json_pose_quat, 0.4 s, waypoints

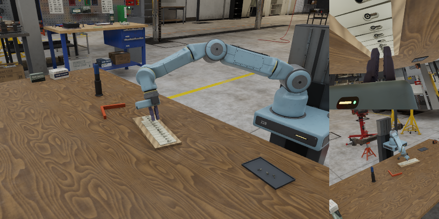R 639 -318 57, 6 43 -90, -97 24 5, 10. Base. Camera 1273 510 551, -58 -71 -40, -77 63 0
{"arm": {"position": [0.639, -0.318, 0.057], "rotation": [0.160, -0.597, 0.771, 0.156], "gripper": 0.010}, "base": [0.000, 0.000, 0.000]}

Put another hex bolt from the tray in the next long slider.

{"arm": {"position": [0.615, -0.193, 0.100], "rotation": [0.015, -0.723, 0.690, 0.043]}}
